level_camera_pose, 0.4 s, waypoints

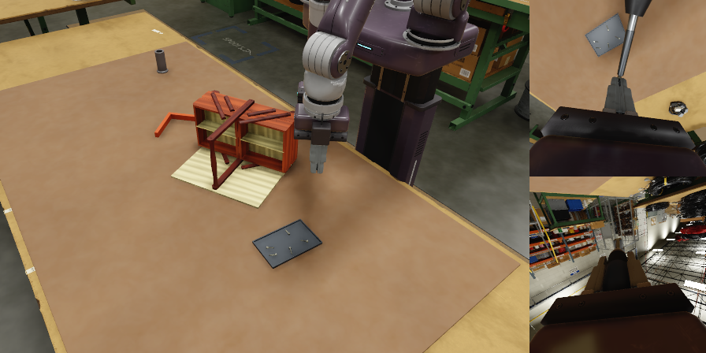R 116 502 784, -10 13 -99, 100 0 -10, 34. L 101 508 642, 1 100 0, 99 -1 -10, 2. Base. Camera 802, 0 64 77, 100 0 0
R529625446490513401600500490034 L525627411501600500599499490002 B500500500

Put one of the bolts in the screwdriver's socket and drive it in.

R529625446490513401599500490000 L526627413500600500599500490000
